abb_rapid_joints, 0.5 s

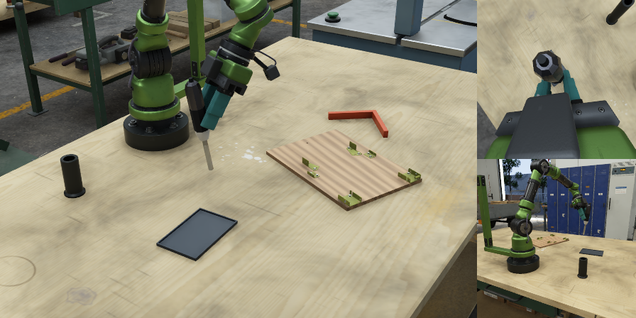R joints 25 18 10 93 -62 92 81, 358 -226 994, -21 -47 -86, -92 40 0, 28. Camera 1064 -1059 1503, -53 70 -48, 80 59 -2
MoveAbsJ [25.3,18.0,10.2,92.6,-62.0,92.3,80.6], vmax, fine, tool0;
g_MoveTo 27.7;

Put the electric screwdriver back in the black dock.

MoveAbsJ [33.1,20.0,3.3,90.4,-65.0,104.4,83.4], vmax, fine, tool0;
g_MoveTo 0.1;
